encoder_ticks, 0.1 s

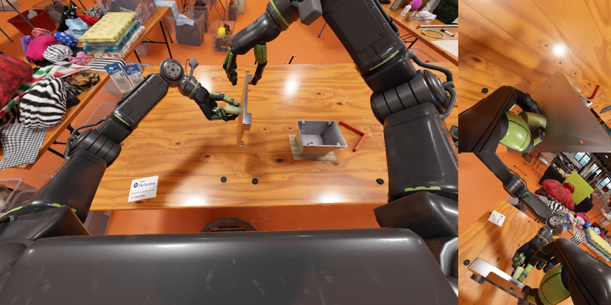R joints 86 29 -57 89 101 -87 -22, 478 -53 353, -1 0 -100, 11 99 0, 38, tips 15 21 124, 21 73 125, 4 73 125, -12 74 122, -28 76 109. L joints 61 24 -54 78 105 -79 118, 498 -34 232, -26 -97 -1, 0 -1 100, 21, tips 16 -31 123, 23 -67 125, 6 -68 124, -10 -43 56, -22 -41 51. Torso joints 410. Base. Head -1 58. Camera 93 -2 604, 52 -1 -85, -2 -100 0
3026,2378,1403,3059,3192,1056,1798,38,15,21,124,21,73,125,4,73,125,-12,74,122,-28,76,109,2743,2324,1432,2941,3241,1149,3395,21,16,-31,123,23,-67,125,6,-68,124,-10,-43,56,-22,-41,51,410,0,0,2048,2033,2712

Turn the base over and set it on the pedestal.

3023,2382,1405,3064,3190,1060,1798,38,15,20,124,21,73,126,4,73,125,-12,74,122,-28,76,109,2743,2324,1433,2941,3243,1149,3395,7,18,-49,117,22,-58,123,6,-55,119,-10,-43,56,-21,-41,52,410,0,0,2048,2033,2712
